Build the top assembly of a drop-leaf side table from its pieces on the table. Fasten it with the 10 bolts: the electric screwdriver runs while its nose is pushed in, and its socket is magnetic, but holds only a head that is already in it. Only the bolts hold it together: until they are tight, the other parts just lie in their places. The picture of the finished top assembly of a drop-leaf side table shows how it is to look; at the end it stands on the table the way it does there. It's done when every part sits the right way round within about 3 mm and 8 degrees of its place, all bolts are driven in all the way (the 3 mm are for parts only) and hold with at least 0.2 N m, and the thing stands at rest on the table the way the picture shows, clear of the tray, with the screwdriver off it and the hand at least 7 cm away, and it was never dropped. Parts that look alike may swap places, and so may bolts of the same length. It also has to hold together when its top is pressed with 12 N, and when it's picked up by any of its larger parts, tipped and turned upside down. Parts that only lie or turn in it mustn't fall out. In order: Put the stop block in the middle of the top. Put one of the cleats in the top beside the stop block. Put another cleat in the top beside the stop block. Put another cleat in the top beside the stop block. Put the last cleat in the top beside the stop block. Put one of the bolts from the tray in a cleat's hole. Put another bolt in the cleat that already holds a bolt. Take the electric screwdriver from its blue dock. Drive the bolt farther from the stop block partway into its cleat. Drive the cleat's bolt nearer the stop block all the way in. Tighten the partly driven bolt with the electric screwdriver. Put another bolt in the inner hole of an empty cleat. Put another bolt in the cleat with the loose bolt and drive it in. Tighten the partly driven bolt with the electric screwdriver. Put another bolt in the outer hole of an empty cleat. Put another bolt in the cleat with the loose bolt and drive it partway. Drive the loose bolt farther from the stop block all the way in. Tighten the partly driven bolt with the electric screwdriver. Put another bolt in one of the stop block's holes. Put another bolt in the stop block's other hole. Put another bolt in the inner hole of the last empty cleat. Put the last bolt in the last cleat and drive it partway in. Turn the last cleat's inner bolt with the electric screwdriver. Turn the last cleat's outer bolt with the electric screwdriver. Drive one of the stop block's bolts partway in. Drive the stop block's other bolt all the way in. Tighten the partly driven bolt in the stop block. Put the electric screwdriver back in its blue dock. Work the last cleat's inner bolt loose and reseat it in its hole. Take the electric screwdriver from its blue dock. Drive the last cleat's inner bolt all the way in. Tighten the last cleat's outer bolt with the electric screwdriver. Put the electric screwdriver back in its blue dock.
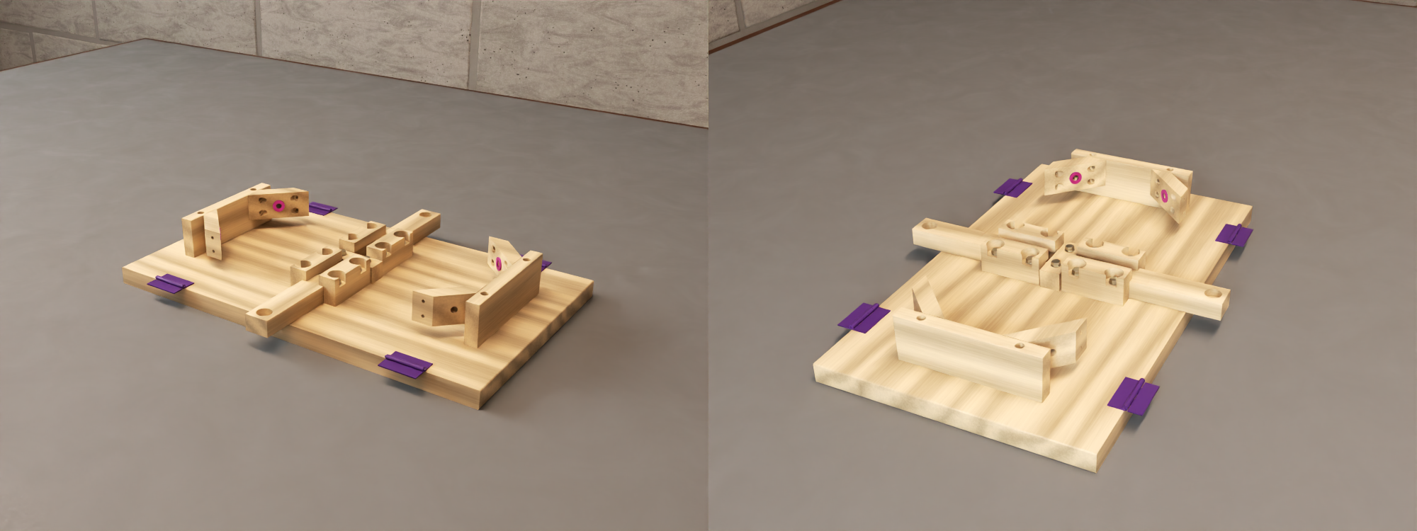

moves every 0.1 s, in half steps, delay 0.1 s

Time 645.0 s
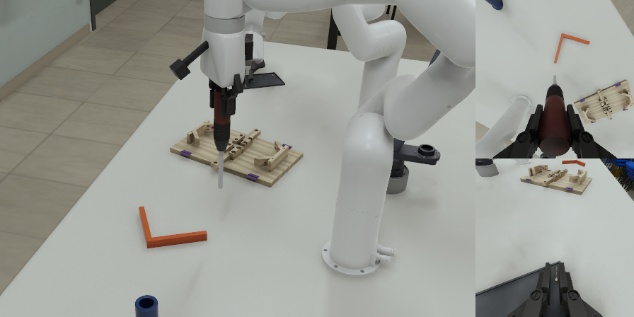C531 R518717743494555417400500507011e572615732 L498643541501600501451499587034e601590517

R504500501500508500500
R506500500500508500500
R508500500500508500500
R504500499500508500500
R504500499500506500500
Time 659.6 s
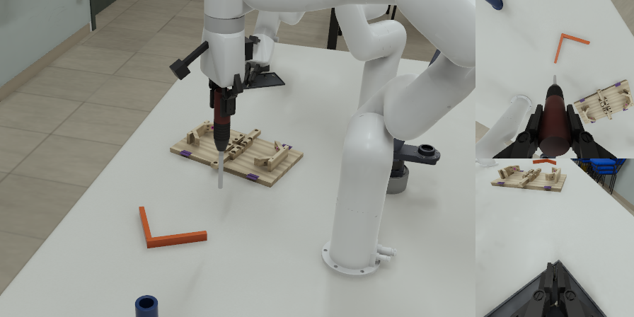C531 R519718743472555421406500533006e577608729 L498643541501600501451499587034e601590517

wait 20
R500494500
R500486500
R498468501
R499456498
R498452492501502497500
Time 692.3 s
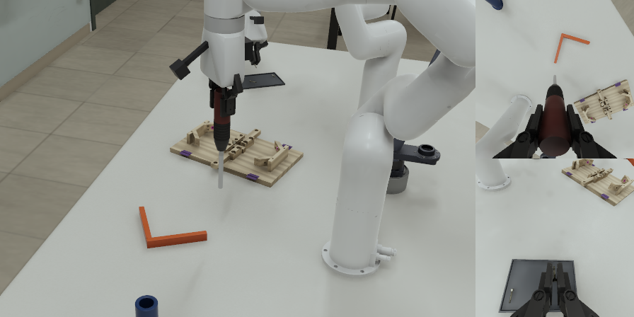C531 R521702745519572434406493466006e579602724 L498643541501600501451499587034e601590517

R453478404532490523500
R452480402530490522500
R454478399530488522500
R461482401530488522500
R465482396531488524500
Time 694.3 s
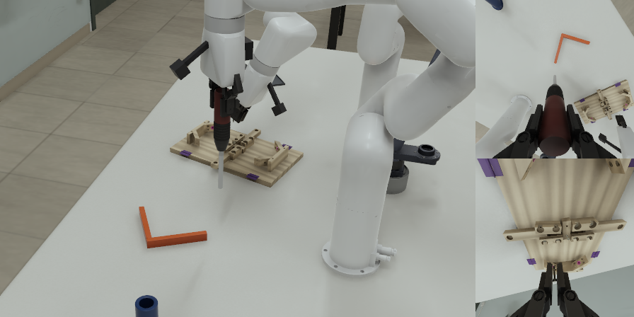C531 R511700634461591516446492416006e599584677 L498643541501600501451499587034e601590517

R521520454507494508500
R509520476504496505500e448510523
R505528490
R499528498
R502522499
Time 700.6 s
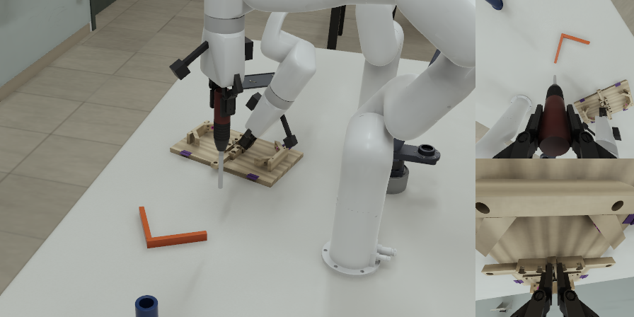C531 R515712627456588518450493414006e580589684 L498643541501600501451499587034e601590517

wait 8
R501504502501500497500
R503504501503500495500
R503504503505500494500
R501506502
R501508502
R501510502499500498500
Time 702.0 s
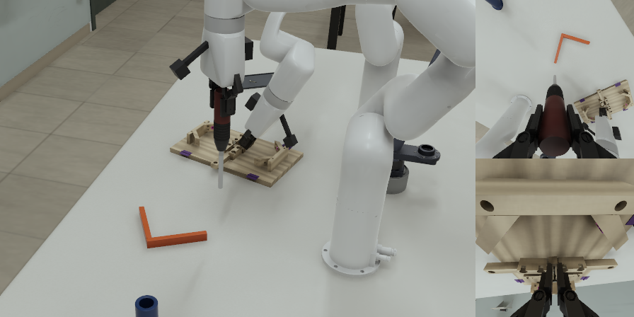C531 R515712627458589520450496414006e579590684 L498643541501600501451499587034e601590517

R500500500500500500500
hold
hold
hold
hold
hold
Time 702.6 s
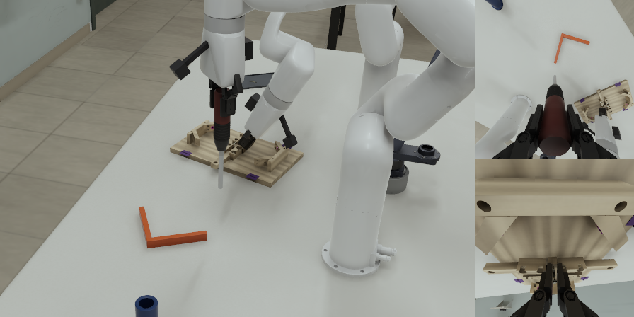C531 R515712627458589520450496414006e579590684 L498643541501600501451499587034e601590517

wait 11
R502500499502500499500
R504500501502498499500
R502500499502498499500
R500502500
R499504498
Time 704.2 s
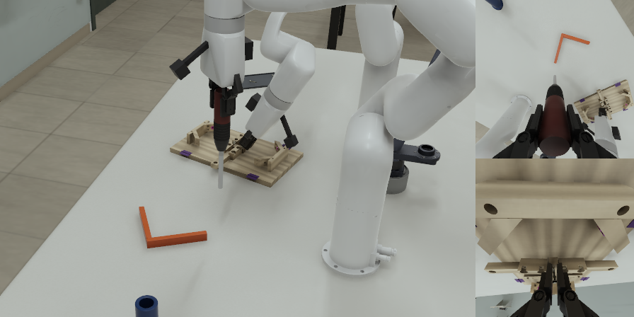C531 R515712627458588521450497413006e578590683 L498643541501600501451499587034e601590517

hold
R499504503
R498502501498502501500
R500500500500500500500
R501500502500500500500
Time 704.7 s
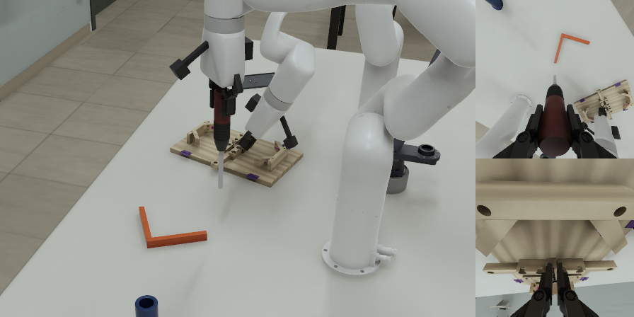C531 R515712627458588521450497413006e578590683 L498643541501600501451499587034e601590517

hold
hold
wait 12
R500502500499500498500
R500500500497500497500
R500502500
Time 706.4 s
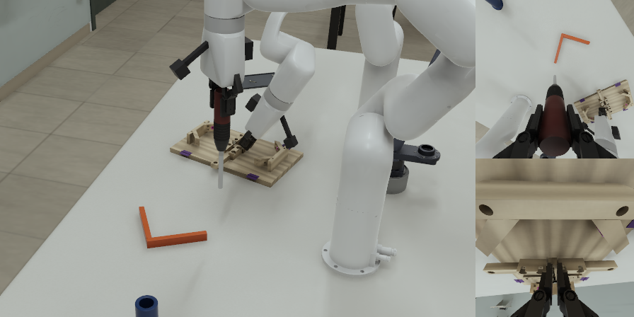C531 R515712627459589520450496413006e578590684 L498643541501600501451499587034e601590517

R500502500499500498500
R500504500
R500506500
R498504501
R499502503501500502500
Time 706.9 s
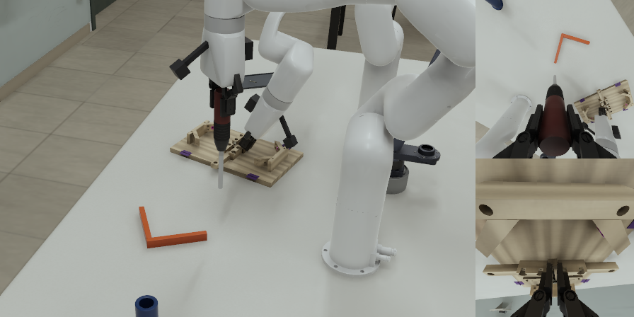C531 R515713627460589520450497414006e577590684 L498643541501600501451499587034e601590517

R497500503
R497500503501500502500
R497500503
hold
hold
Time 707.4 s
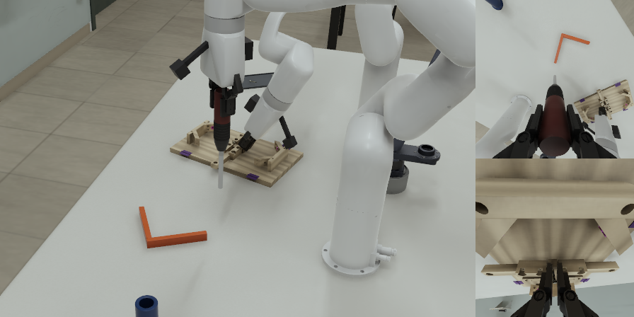C531 R514713627459589520450496413006e578590684 L498643541501600501451499587034e601590517

hold
hold
hold
hold
hold
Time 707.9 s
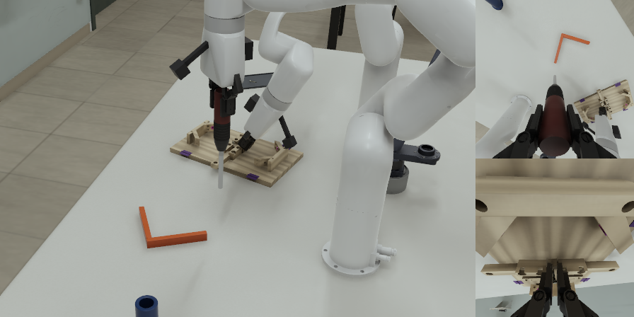C531 R514713627459589520450496413006e578590684 L498643541501600501451499587034e601590517

hold
hold
hold
hold
hold
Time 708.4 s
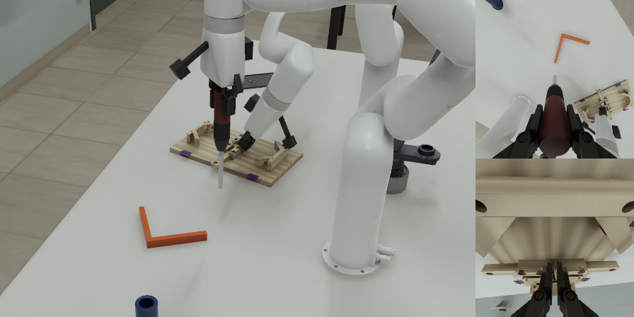C531 R514713628458589520450496413006e578590684 L498643541501600501451499587034e601590517

hold
hold
hold
hold
hold
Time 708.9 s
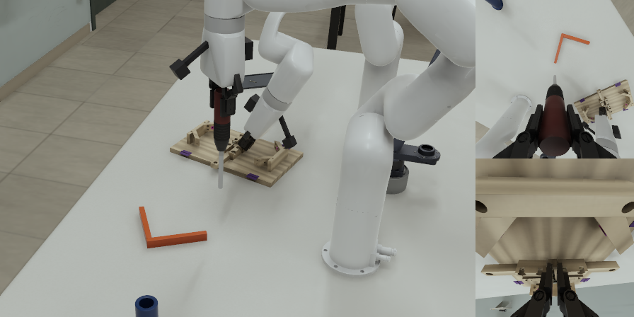C531 R514713628458589520450496413006e578590684 L498643541501600501451499587034e601590517

hold
hold
hold
hold
hold
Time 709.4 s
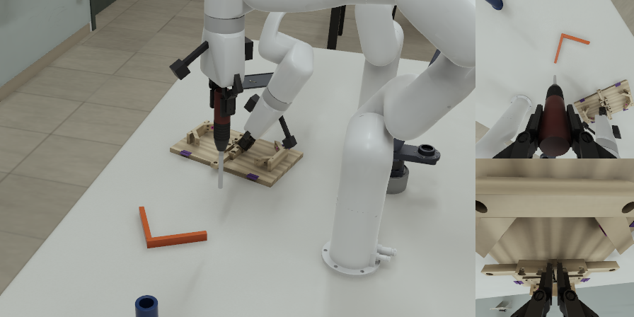C531 R514713628458589520450496413006e578590684 L498643541501600501451499587034e601590517

hold
hold
hold
hold
hold
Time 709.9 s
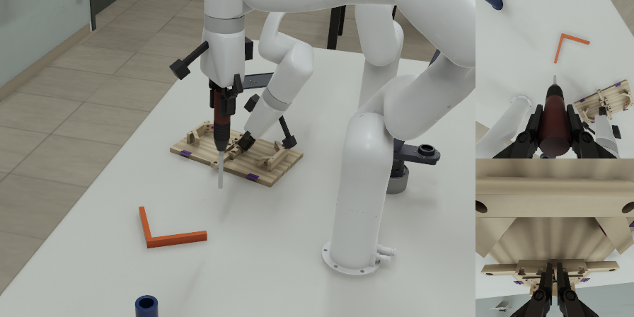C531 R514713628458589520450496413006e578590684 L498643541501600501451499587034e601590517

hold
hold
hold
hold
hold
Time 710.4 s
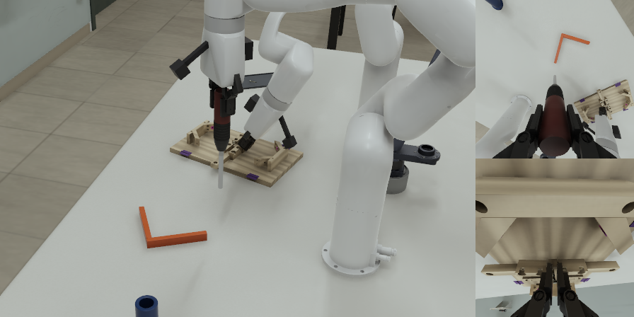C531 R514713628458589520450496413006e578590684 L498643541501600501451499587034e601590517

hold
hold
hold
hold
hold
